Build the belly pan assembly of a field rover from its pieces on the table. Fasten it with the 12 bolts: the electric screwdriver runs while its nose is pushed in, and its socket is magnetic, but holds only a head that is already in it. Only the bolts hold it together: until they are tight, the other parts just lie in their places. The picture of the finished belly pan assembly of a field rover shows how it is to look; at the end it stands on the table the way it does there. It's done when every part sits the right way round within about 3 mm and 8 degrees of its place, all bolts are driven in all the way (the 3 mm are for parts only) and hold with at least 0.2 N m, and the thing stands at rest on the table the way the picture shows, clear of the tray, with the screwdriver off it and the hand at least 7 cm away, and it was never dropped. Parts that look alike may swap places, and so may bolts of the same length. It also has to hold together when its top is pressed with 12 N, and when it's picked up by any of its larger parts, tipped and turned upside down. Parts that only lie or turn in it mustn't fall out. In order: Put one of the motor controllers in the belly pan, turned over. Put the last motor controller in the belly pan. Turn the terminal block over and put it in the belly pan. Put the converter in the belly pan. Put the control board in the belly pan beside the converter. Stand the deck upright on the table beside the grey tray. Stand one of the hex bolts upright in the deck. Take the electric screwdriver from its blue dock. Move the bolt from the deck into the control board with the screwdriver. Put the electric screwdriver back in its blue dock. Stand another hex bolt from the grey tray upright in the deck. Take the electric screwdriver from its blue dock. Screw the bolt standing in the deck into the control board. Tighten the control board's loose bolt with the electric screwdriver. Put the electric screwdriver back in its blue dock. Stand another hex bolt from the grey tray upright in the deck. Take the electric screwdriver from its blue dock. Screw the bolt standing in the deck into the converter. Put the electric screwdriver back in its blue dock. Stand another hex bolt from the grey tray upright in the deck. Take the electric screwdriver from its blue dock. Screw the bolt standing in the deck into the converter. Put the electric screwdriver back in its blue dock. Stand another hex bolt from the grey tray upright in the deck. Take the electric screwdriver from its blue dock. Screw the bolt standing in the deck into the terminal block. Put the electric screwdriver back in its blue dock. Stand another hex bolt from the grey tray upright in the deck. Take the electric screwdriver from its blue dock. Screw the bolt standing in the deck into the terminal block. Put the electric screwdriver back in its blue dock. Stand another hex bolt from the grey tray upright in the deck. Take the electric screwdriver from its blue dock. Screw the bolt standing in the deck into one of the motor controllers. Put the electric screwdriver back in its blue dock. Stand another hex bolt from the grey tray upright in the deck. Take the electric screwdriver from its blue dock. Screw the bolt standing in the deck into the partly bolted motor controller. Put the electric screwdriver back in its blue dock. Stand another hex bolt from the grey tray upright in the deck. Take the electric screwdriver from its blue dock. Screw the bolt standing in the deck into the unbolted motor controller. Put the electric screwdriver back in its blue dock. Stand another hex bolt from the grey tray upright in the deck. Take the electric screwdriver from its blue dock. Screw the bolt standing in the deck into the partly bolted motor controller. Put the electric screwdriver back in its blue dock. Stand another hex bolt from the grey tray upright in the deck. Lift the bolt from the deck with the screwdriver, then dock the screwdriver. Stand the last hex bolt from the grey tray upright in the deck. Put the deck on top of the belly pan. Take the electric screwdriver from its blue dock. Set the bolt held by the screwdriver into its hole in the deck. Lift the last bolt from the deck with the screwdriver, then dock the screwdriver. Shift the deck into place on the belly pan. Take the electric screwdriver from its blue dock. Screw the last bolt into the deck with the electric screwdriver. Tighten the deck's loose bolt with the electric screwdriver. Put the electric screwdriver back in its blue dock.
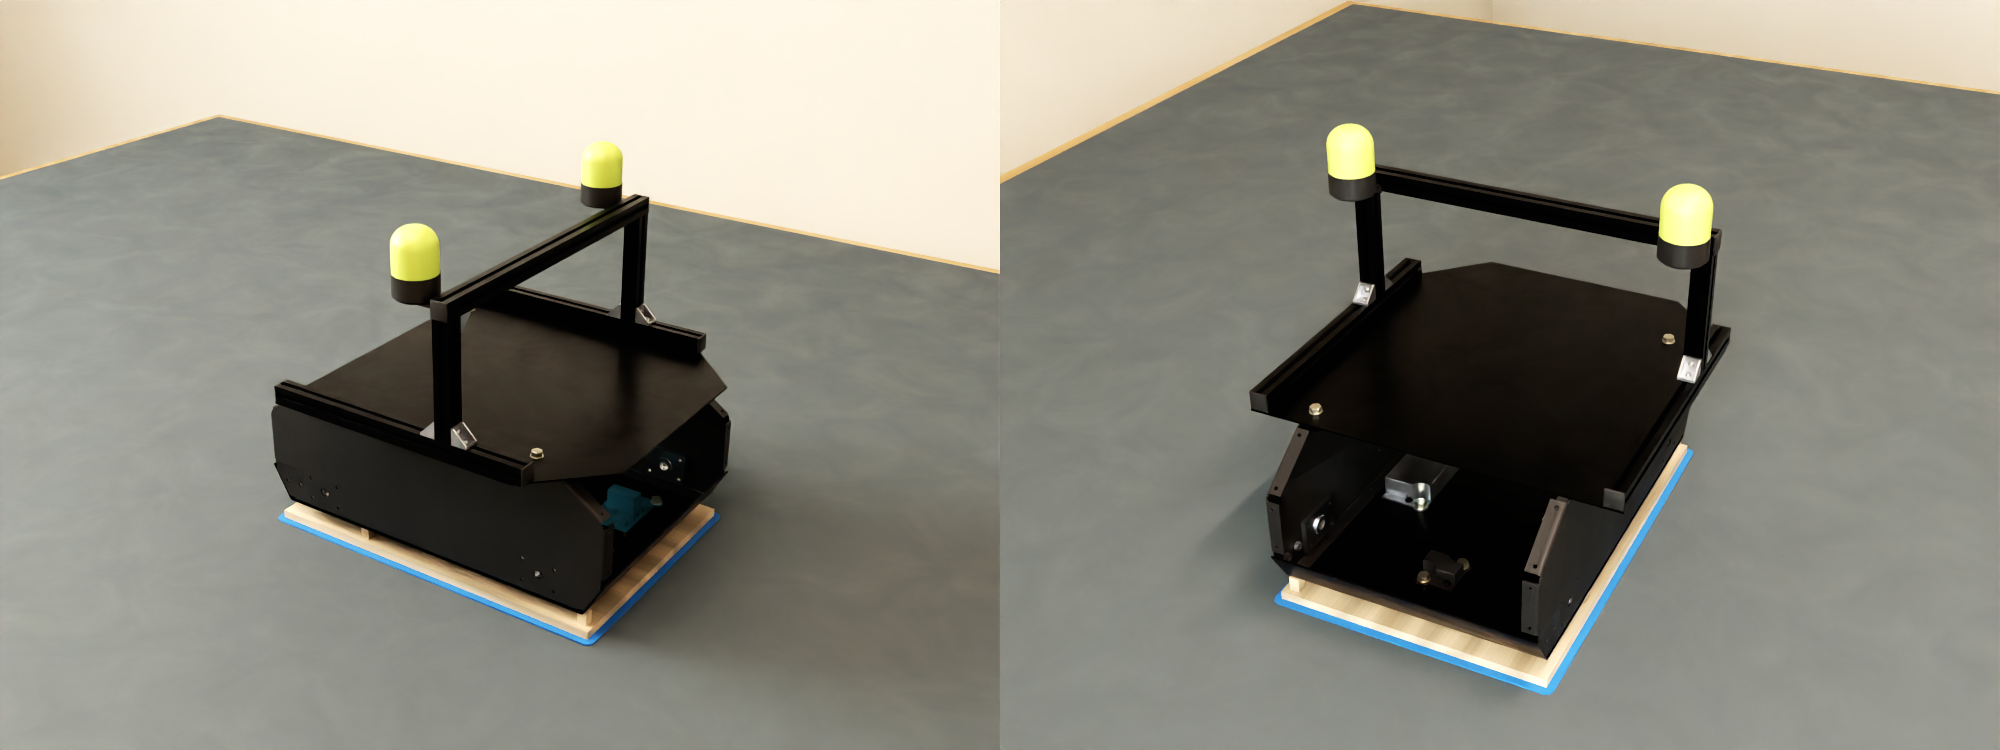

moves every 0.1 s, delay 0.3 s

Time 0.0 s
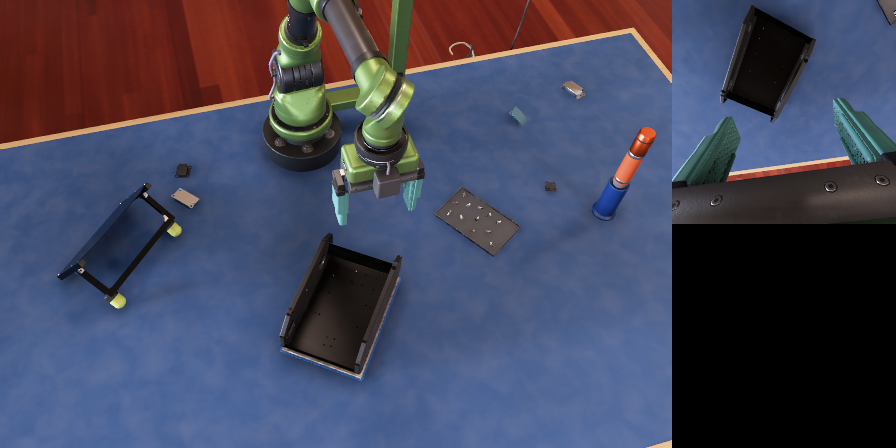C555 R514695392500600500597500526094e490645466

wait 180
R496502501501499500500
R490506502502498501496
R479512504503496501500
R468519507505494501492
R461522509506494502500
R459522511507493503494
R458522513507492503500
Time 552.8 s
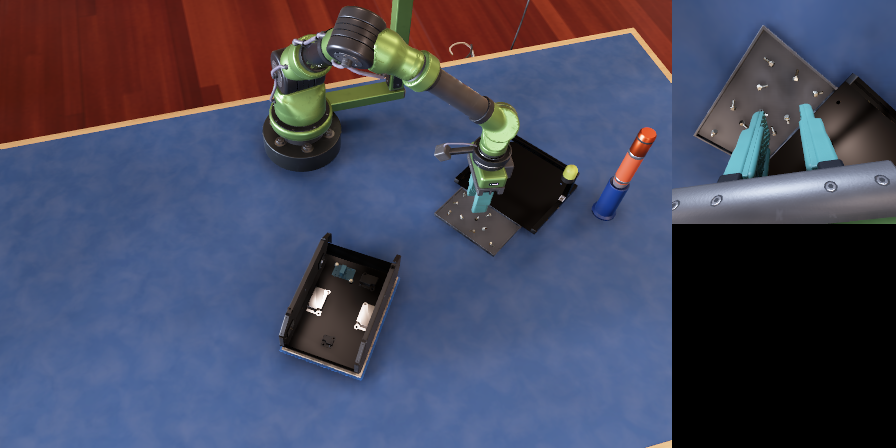C555 R570763447500600500489500599032e507661447

R504504500500462500500
R504505501500463500496e500510490
R503506501500470500500
R502507500500480500500
R501507501500490499500
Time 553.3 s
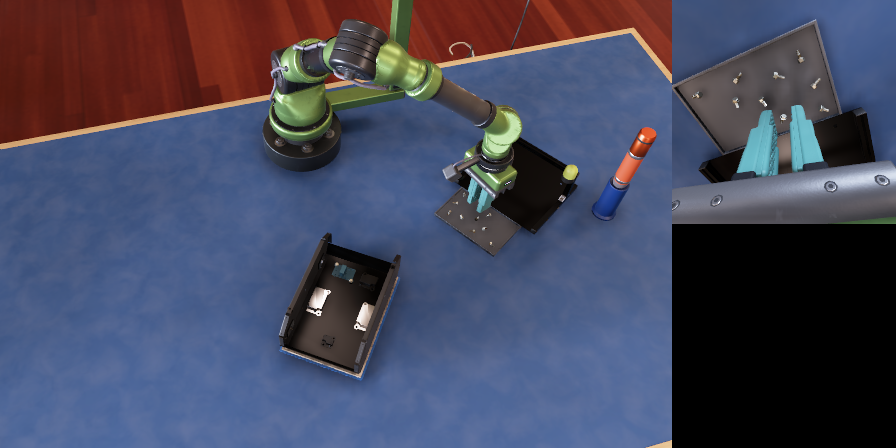C555 R572766447500600500437500577013e508664444

R500506501
R500504500
R500502500500500500495
R500501500
R500501500500500500495
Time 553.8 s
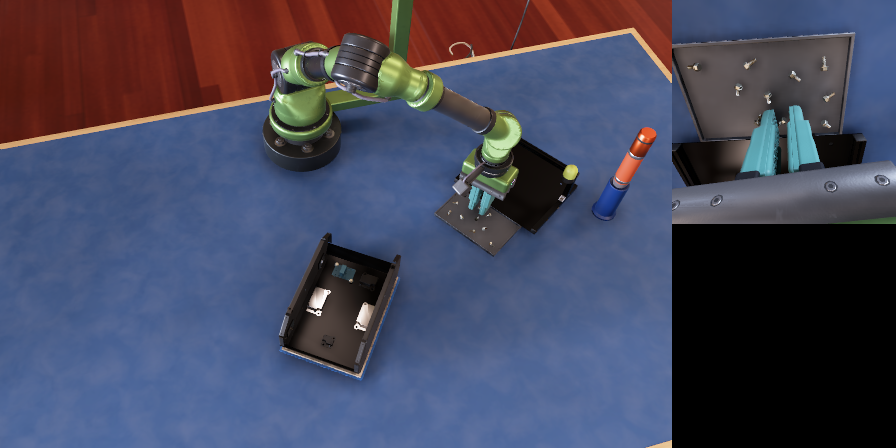C555 R572769448500600500419500559013e509667440

R500501500500500501497
hold
R500501500500500500497
hold
hold
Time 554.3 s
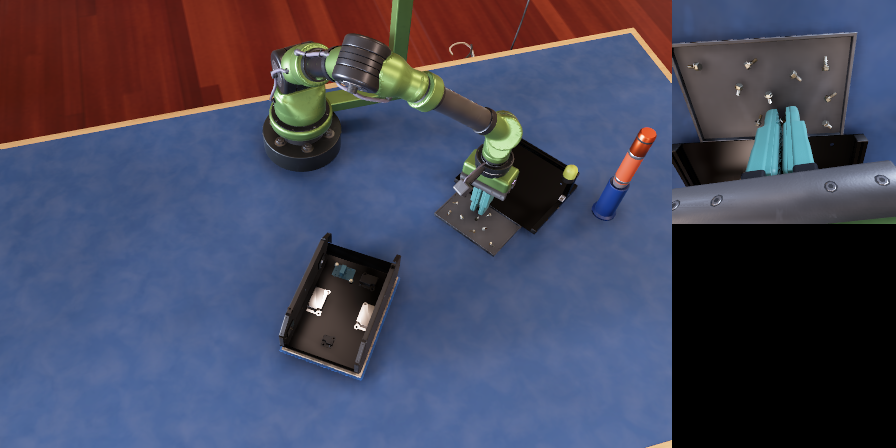C555 R572769448500600500419500558007e509667440

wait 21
R499501500
hold
hold
hold
hold
hold
hold
hold
hold
hold
hold
hold
R500498500500502500500
R499494500500504500500
R499490500500512500500
R499489500500521500500
R498493500500530501500
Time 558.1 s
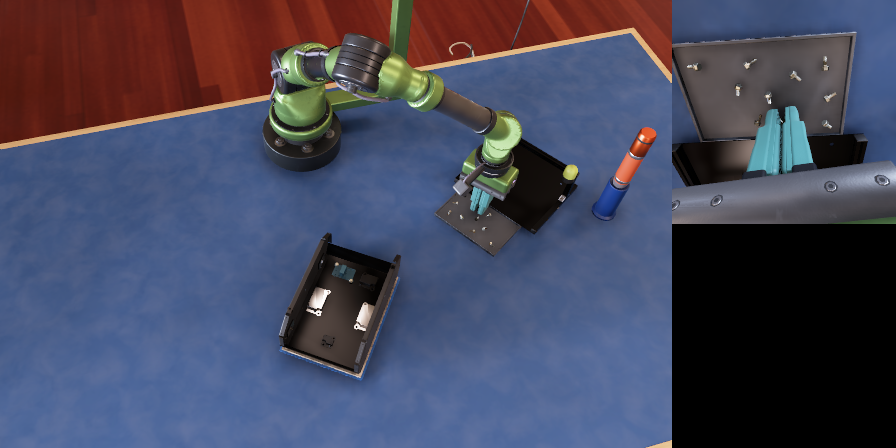C555 R572769448500600500419500559006e509667441

R497497500500537501500
R497499499500541500500e499494506
R497499499500542500500
R496499499500542500500
R496499499500541500500
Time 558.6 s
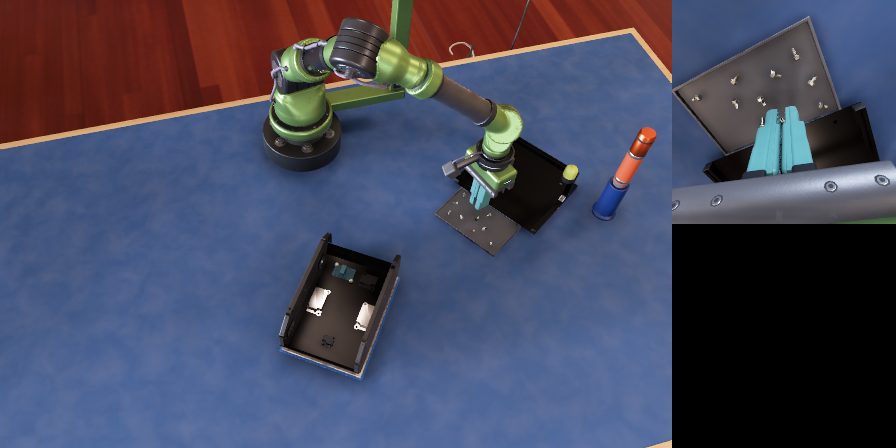C555 R571765448499600500454500589006e508663445

R497499499500541500500
R497500499500541500500
R498503499500536500500e501497504
R498506500500529500500
R499509500500518500500
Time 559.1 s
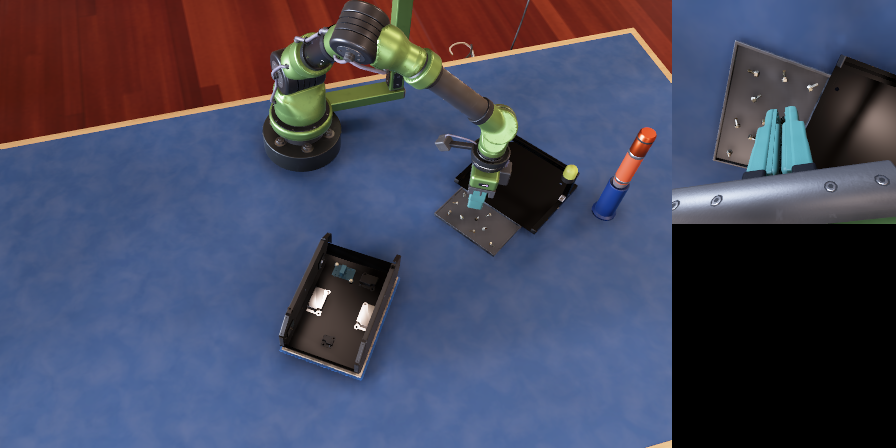C555 R569764447499600500531500595006e508659449

R499511500500509500500
R500509500
R500505500
hold
hold
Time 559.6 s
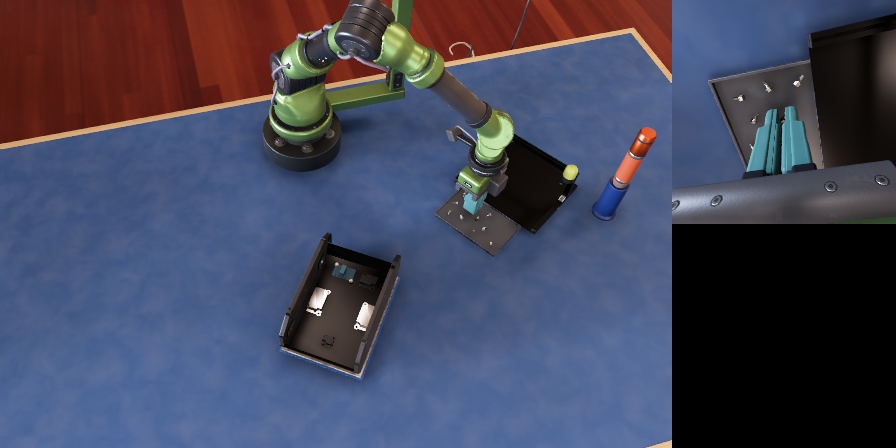C555 R569767447500600500569500572006e510659450

hold
hold
hold
hold
R500501500500500500508
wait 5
R500499500500500500503
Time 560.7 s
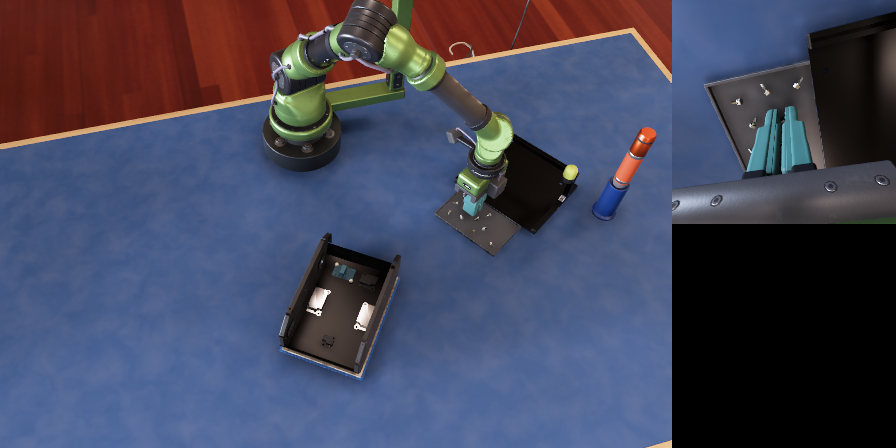C555 R569769447500600500571500571012e511660450

R499496500500499500500
R498491501500497500515
R496491502500490500500
R494495504500482500500
R495498504500485500500
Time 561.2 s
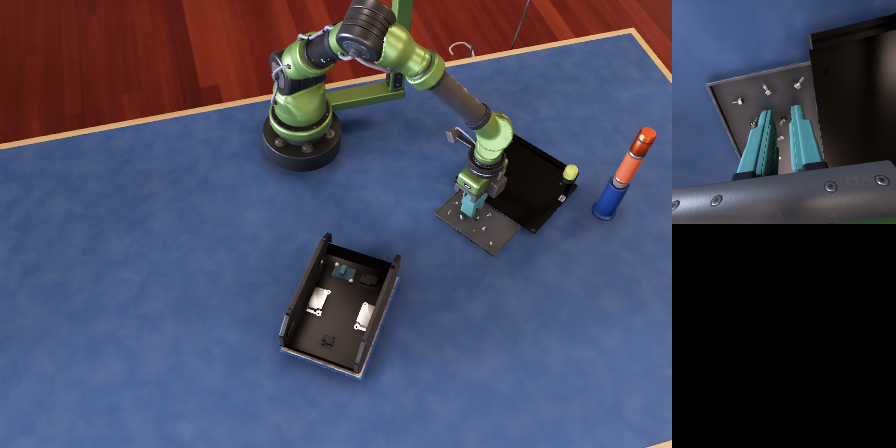C555 R568768447500600500570500572024e511660450

hold
R500500500500499500500
hold
hold
hold
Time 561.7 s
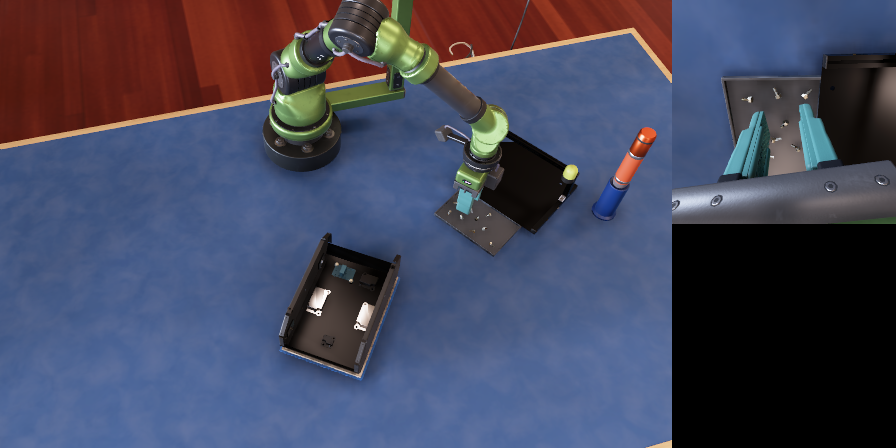C555 R566766448500600500554500584032e508658451

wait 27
R500500500500501500500
R500500500500507500500
R501500501500516500500
R502499502500525500500
R502499502500531500500
R502499502500533500500e503497506
R502499502500533500500
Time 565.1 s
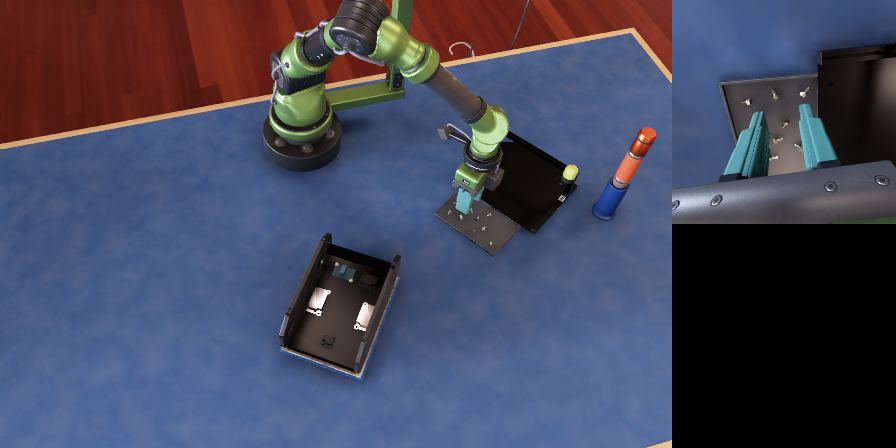C555 R566766448500600500564500577032e508657452

R502499502500528500500
R502499501500521500500
R501500500500512500500
hold
hold
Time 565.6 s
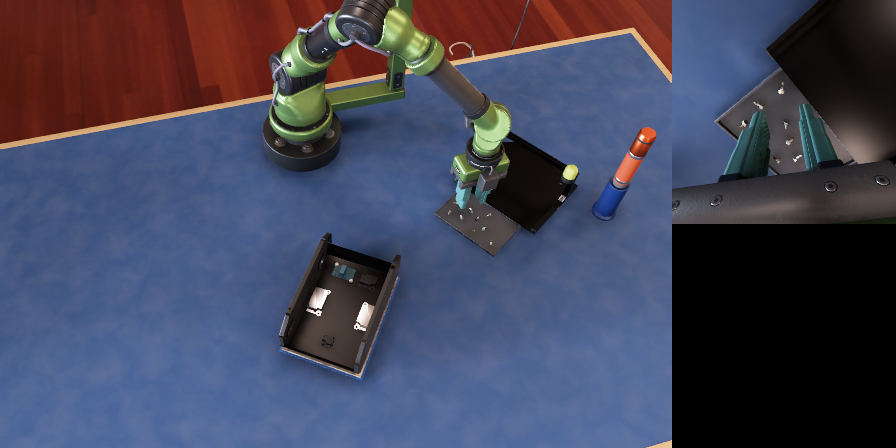C555 R567766450500600500595500533032e511656456

R500500501500500500500
hold
R500500500
hold
hold
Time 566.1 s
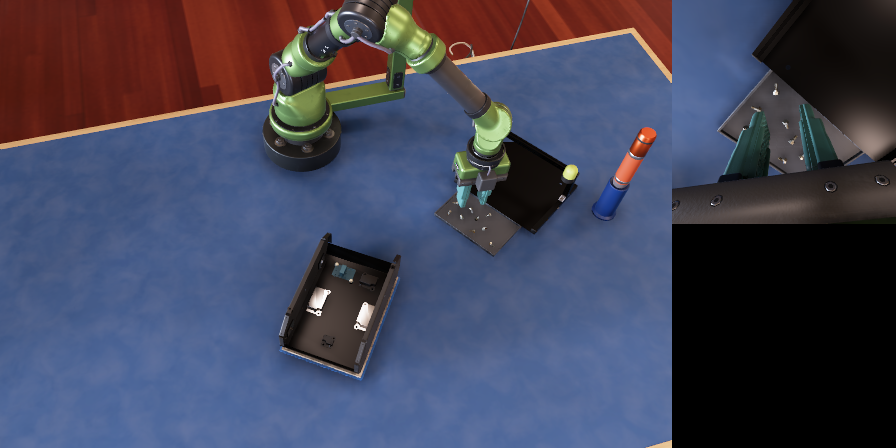C555 R568766450500600500598500518032e511656456

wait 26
R500500500500500500492
hold
hold
hold
hold
R500500500500500500492
hold
R500500500500500500497
hold
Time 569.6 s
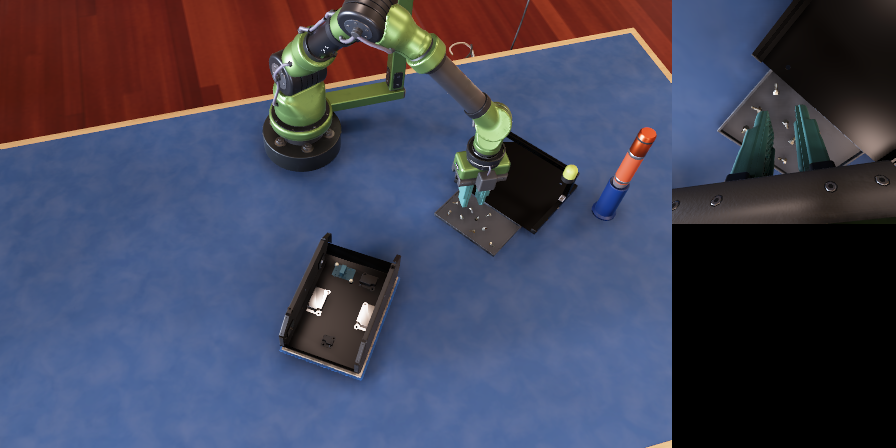C555 R568766450500600500598500518017e511656456

R500501500
R500502500
R500503500
R500505500
R500507500
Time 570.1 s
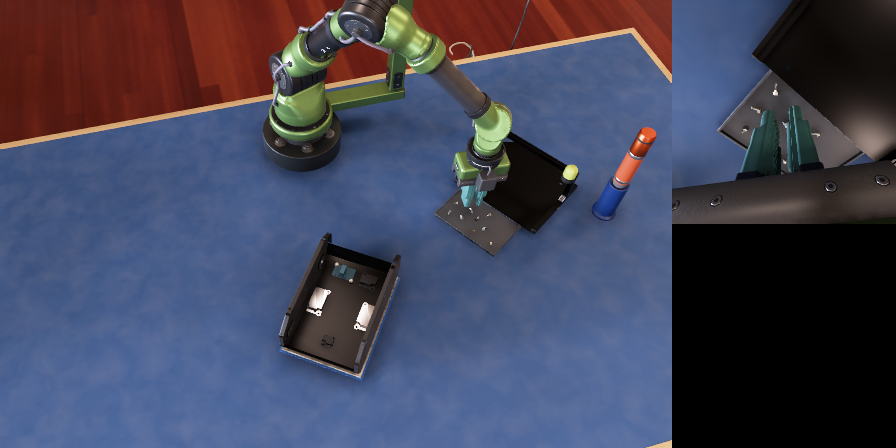C555 R568766450500600500598500518013e511656456

R500508500
R500506500
R499503499
hold
hold
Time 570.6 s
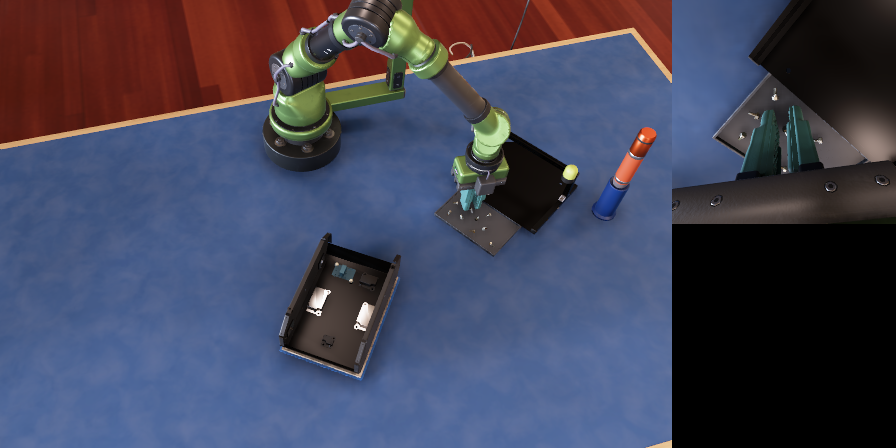C555 R568769450500600500598500518013e513657455

R501500500500500500495
hold
R500500500500500500495
R500500500500500500496
R500500500500500500497
hold
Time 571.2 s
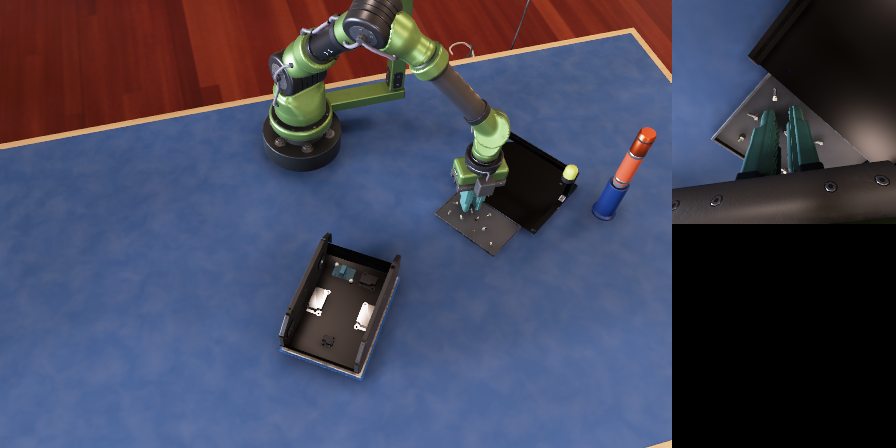C555 R568770450500600500598500518013e513657455

hold
hold
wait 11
R500496500
R500489501501501500500
R499481504508505501500
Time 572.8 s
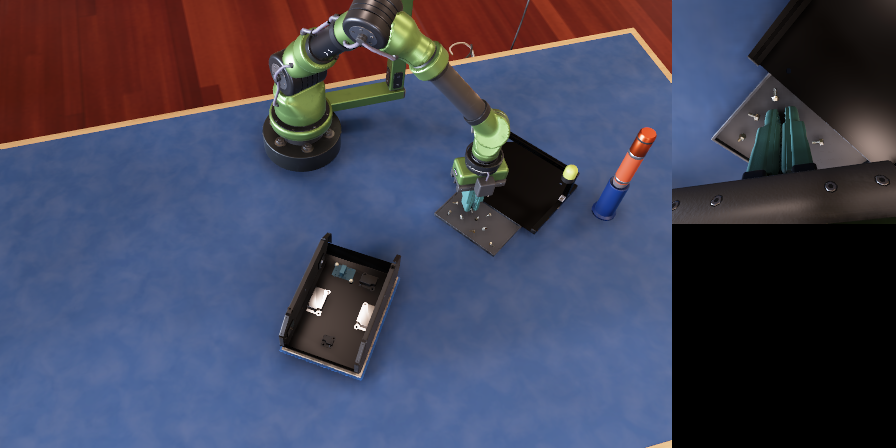C555 R568770450500600500598500518006e513657455

R499475509517511502500
R500476513525517501500
R501481516531521500500e479513470
R502488517535523497500
R503494516536523494500
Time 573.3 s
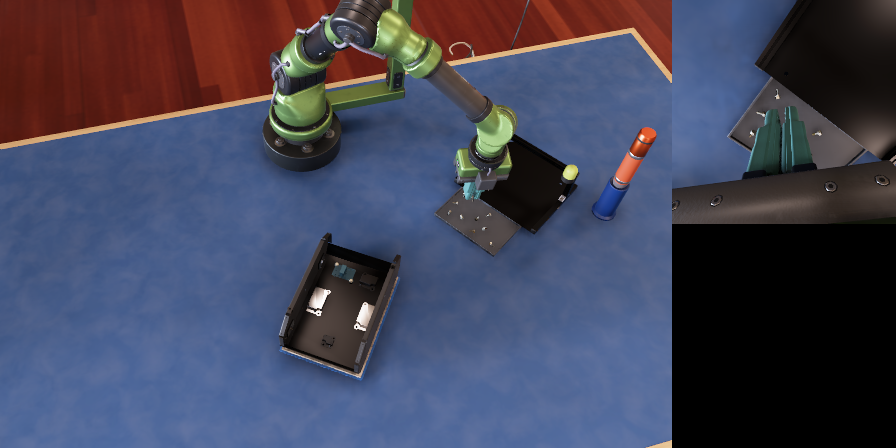C555 R568760452499598518600500506006e509656454

R505501514535523491500
R506508512533523488500
R505512510527520488500
R503512507519515490500
R501508504511509494500
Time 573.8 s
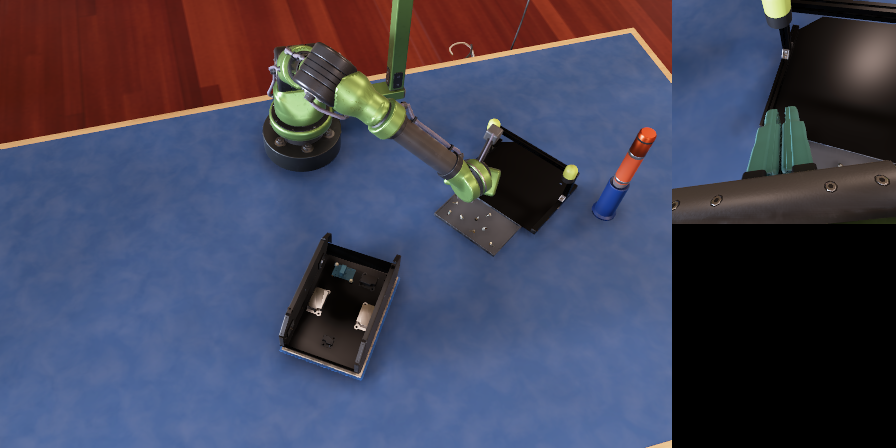C555 R569757461528567569593500463006e495668435

R500504501
hold
hold
R500500500
hold
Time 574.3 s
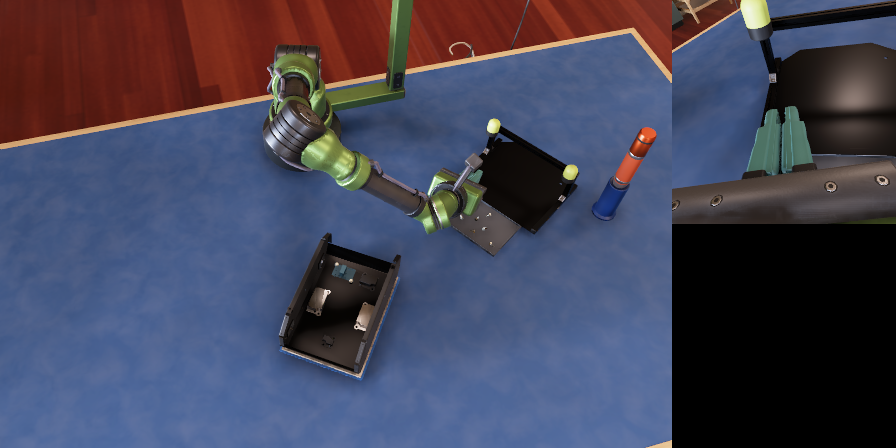C555 R571761463549544575584500446006e484685423

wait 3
R499503501
R498505501
R499505501
R499505500
R500504500
R500503500
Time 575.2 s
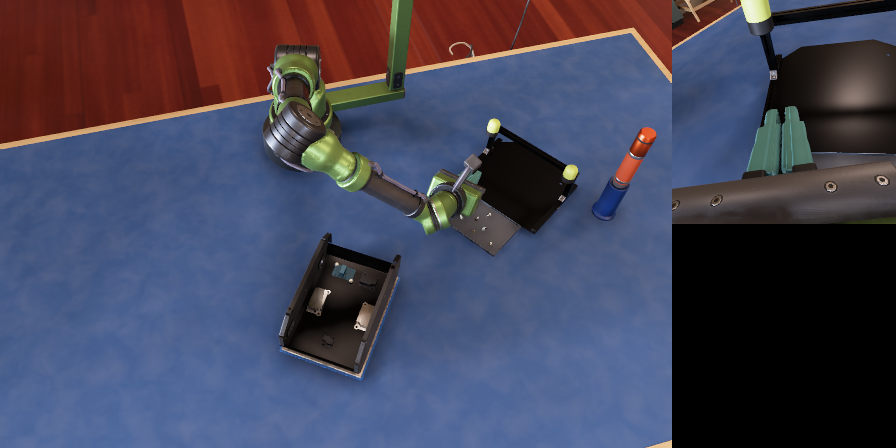C555 R570762463549544575584500446006e484686422

R500502500
R499502500
R500502500
R500502500
hold
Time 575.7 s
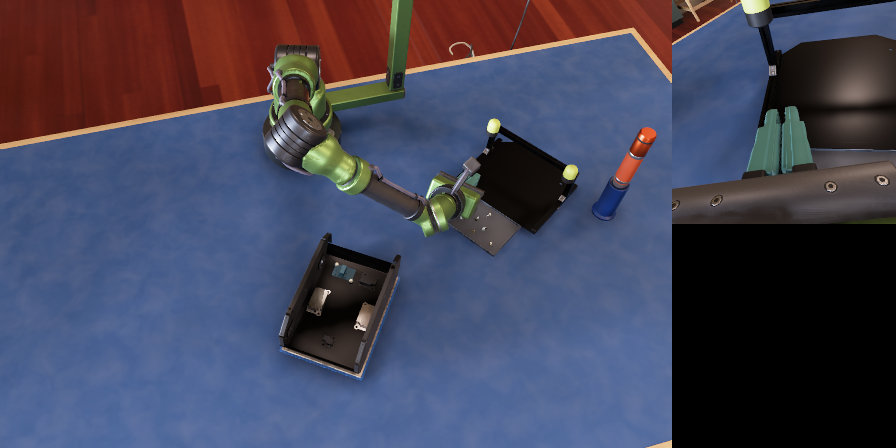C555 R570764463549544575584500446006e484687422

R500501500
hold
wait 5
R498500499
R497501499
R498501500
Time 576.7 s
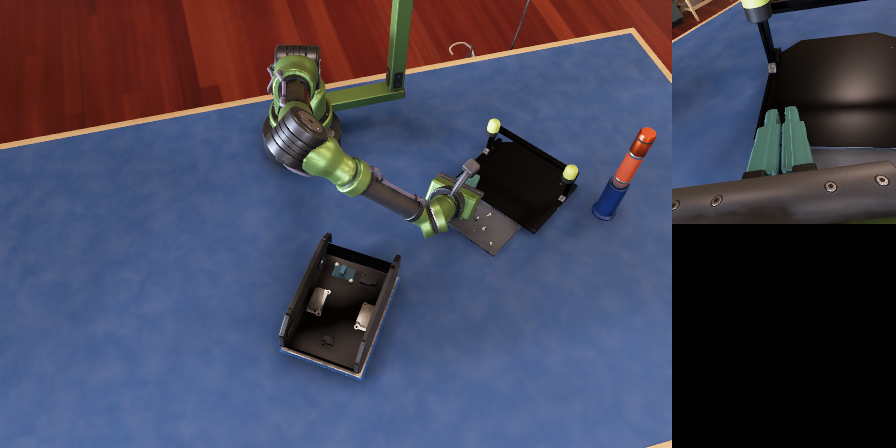C555 R570765463549544575584500446006e484688422

R499500501500500500505
Re497504498
R500500500
hold
R500499500
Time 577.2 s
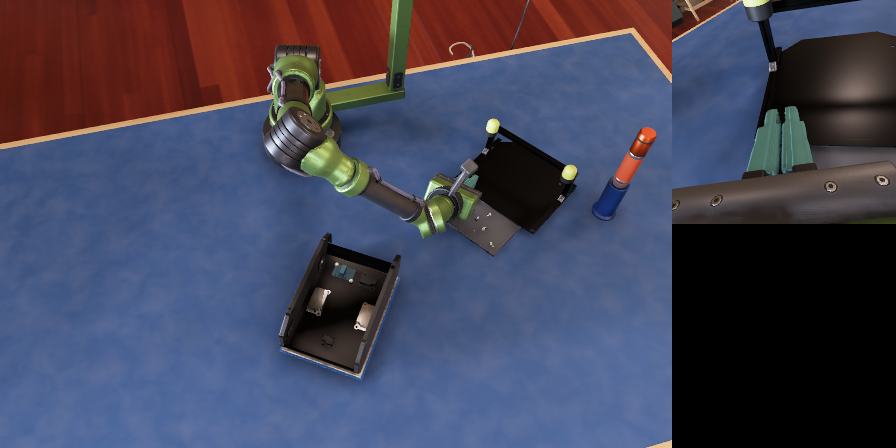C555 R569765463549544575584500446007e484688422

R500497500
R500494499
R500490500
R500489500500500500509
R500489500
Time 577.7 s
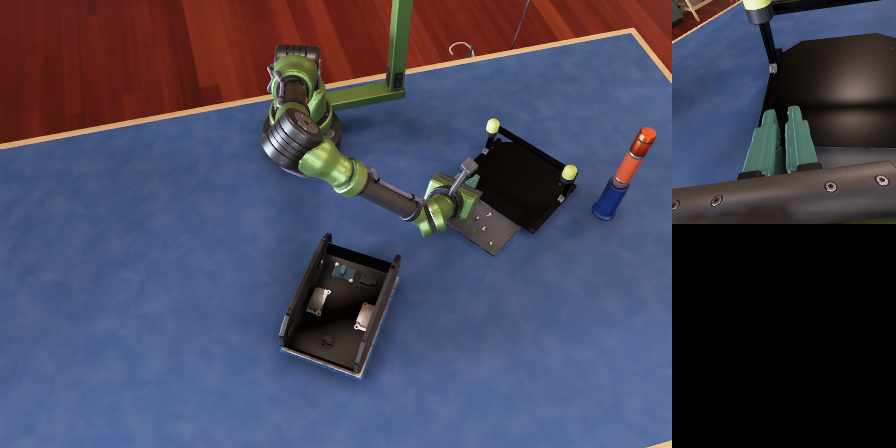C555 R569765463549544575584500446011e483688421

R500491501500500499523
R500495501
R500498500
hold
hold
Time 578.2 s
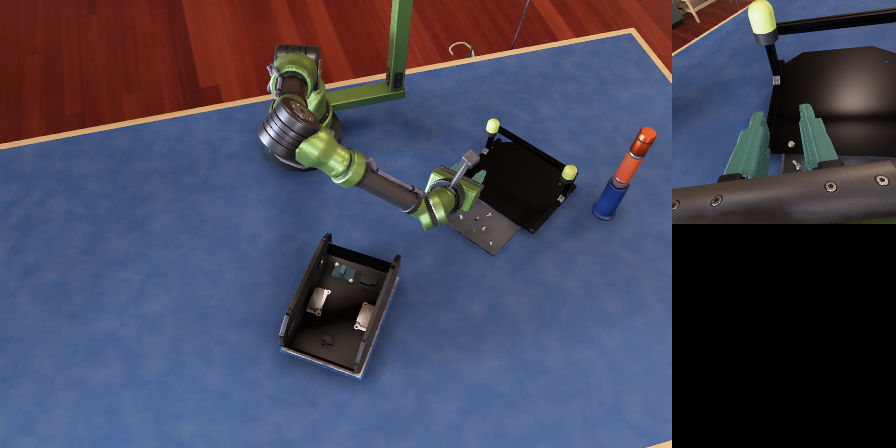C555 R569759464549544575584499446034e481684423

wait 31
R501496501500499501500
R501489501499498501504
R500479501496495502500
R500469501494491504500
R500462502491487505500
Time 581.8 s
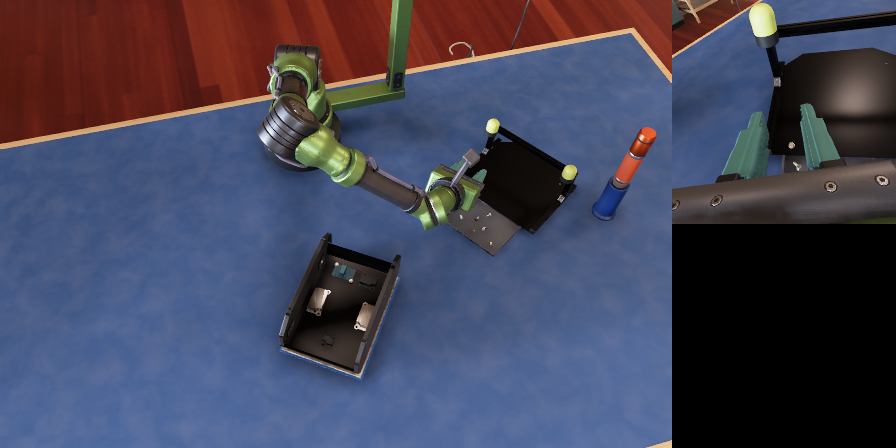C555 R569758464548544576584500446034e482683423

R500458503489485505500
R501458503488483504500
R503459501486481504500
R507460499484479504500
R511462498483477503503
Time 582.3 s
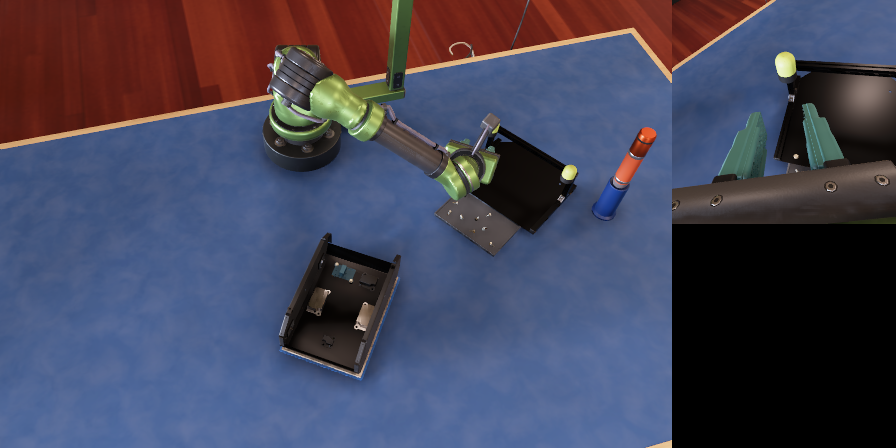C555 R569741464531558576593500463038e487666435

R516465496482476501500
R519468494481476499505
R522471492481476497500
R526474491481476496500
R529478491482475494500
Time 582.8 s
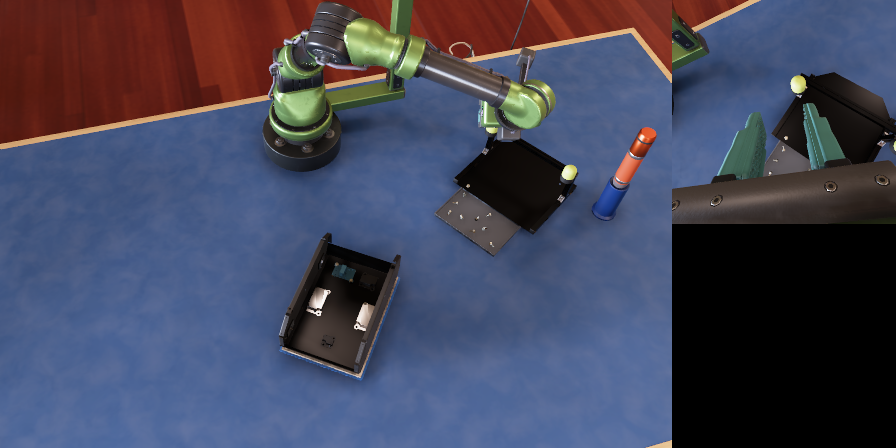C555 R573721464501578562600500498039e501658447

R532482490482475492504
R535485489482475490500
R538488489484475489500
R542492488485476487500
R545497488486476486503
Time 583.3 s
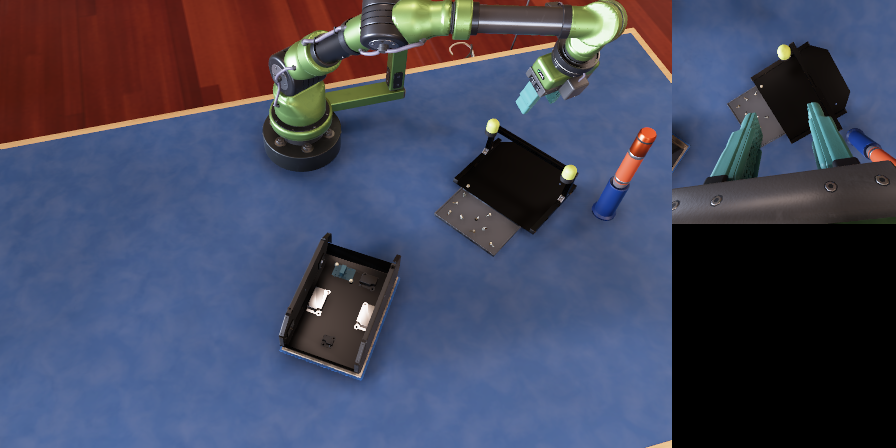C555 R589705459488596523588499548047e520661457

R547502488488476485500
R549508487490478485500
R547512487492480486500
R544514489493482487500
R536512492495486489500
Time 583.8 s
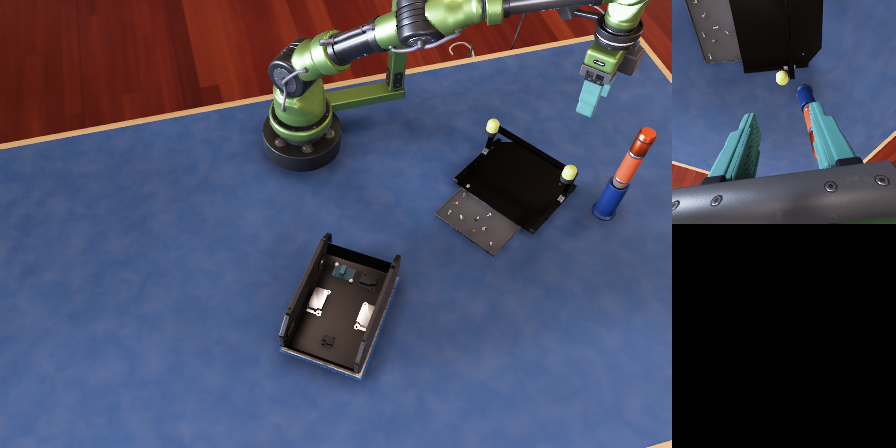C555 R612701453508600495557500582050e534667466

R525508494498491492505
R515505496499495495500
hold
hold
R500500499500500499504
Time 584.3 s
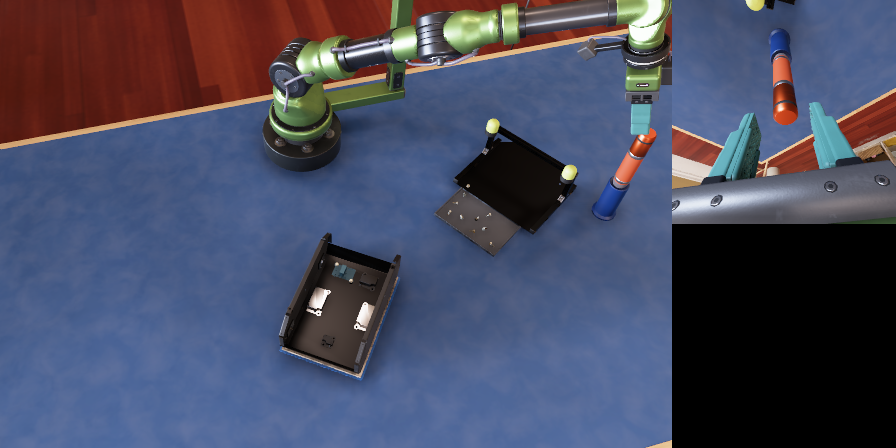C555 R632707448530595490530500595050e543677467

R500500500500500499497
hold
hold
hold
hold
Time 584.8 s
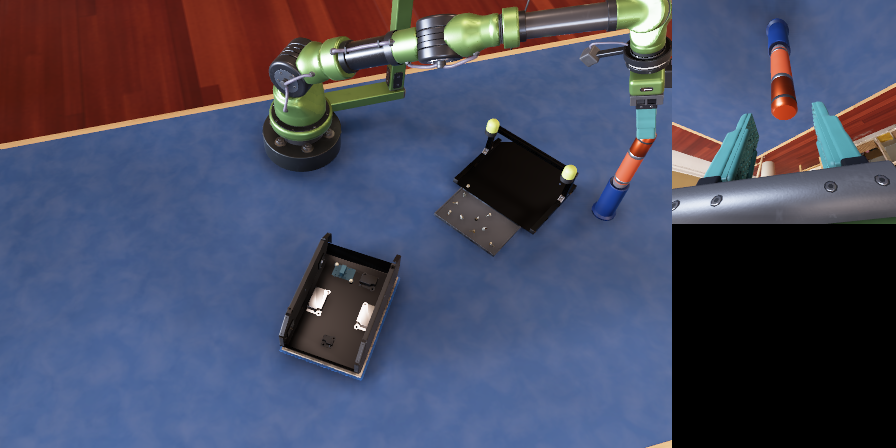C555 R634707448533594490529500596054e542677466

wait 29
R501502499
R503511499
R506521498
R509531497e505514491
R510537496
R508534497
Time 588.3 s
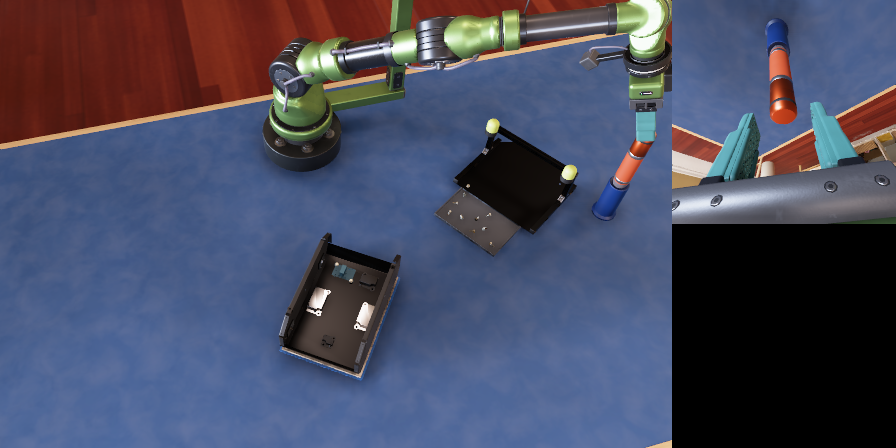C555 R635710448533594490529500596052e542678466

R505527498
R503519499
R501513500
R500506500
hold
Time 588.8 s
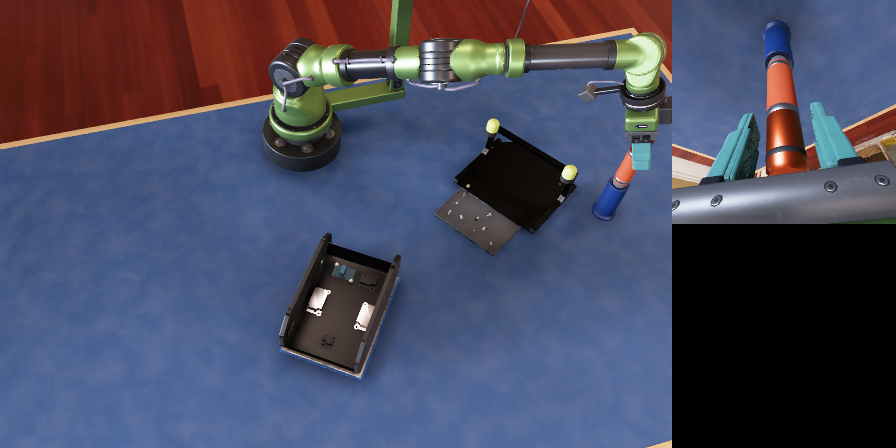C555 R639726446533594490529500596052e544684461

R500500500500500501500
R500500500500500501460
R500500501500500500460
R500500500500500500460
hold
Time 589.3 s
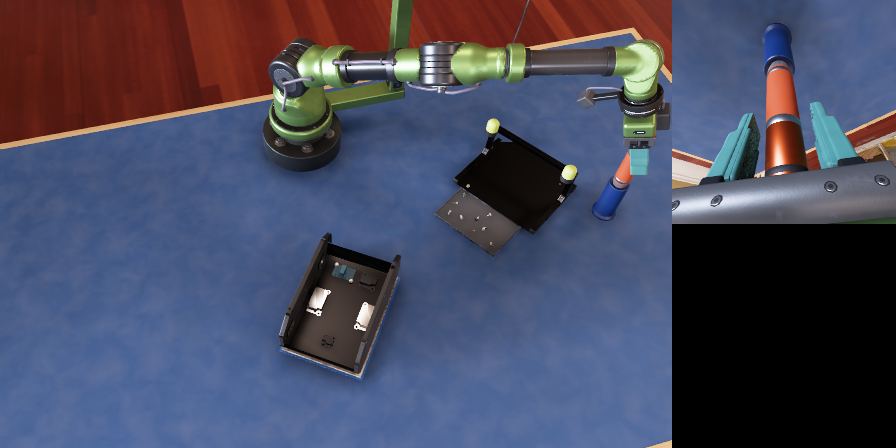C555 R639730446532594490529500596052e544685460

R500500500
R500500501500500500460
hold
hold
hold
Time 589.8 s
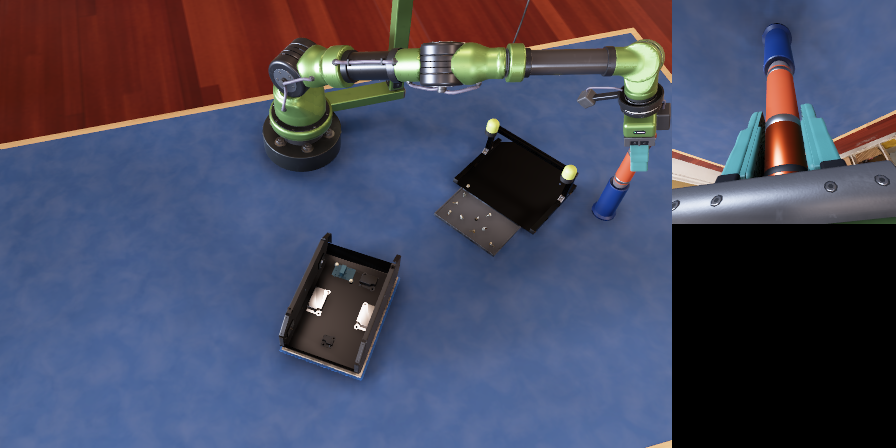C555 R639730446532594490529500596035e544685460

hold
hold
hold
hold
hold
hold
hold
hold
hold
hold
hold
hold
hold
R500500500
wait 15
R500497500
R500493500
R501487500500500499500
R500481500499500499500
R498477500499500498500
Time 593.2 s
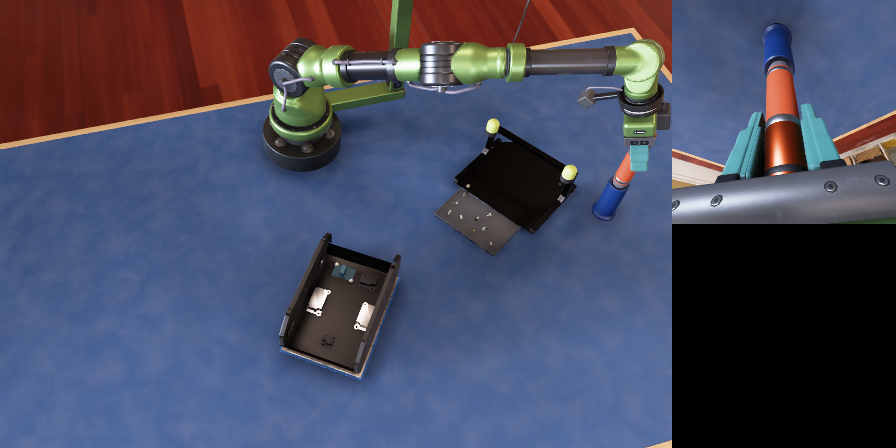C555 R639730446532594490529500596035e544685461

R496475500499500496500
R494473501498500495500
R493471502498500495500
R493470503499500496500
R491472505e489487498
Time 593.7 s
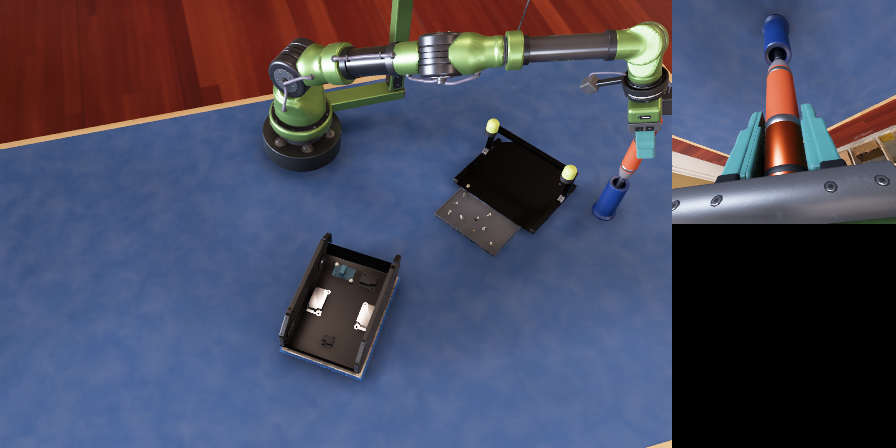C555 R638720446536593489529500596035e542681462

R485478510500501498500
R479484515500502497500
R471492520500502496500
R465499525500502496500
R462502526499502496500
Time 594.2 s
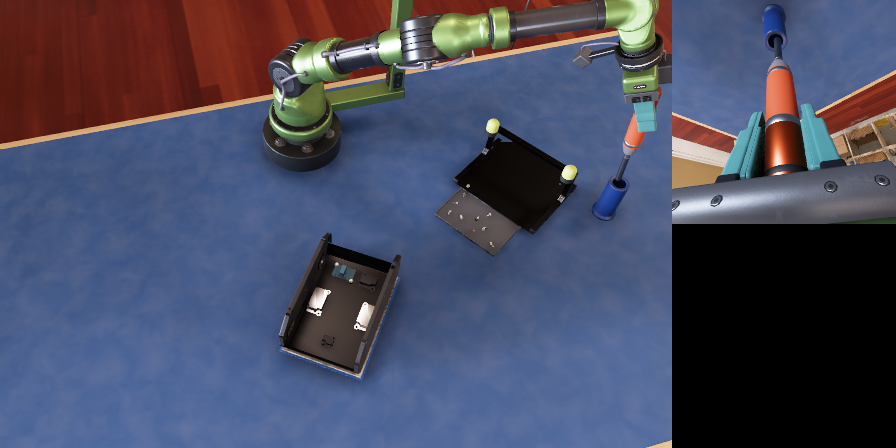C555 R633705449542590487529500596035e533671459

R461501524499502496500
R462500513500502497500e459480502
R463500501500501498500
R462501490500501500500
R462503484501500502500e464493498
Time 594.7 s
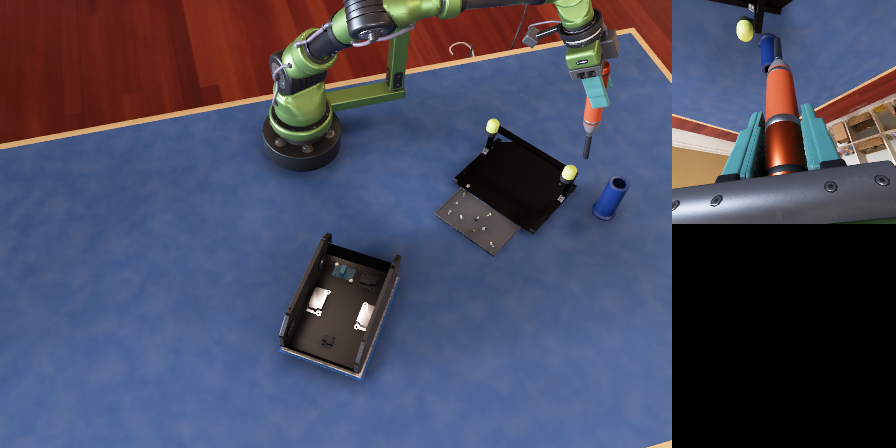C555 R614704461549585483533499594035e510654457

R460508488501500504500
R457512495501500506500e467497498
R455514500502500507500
R454516502502500507500
R454517504502500507500
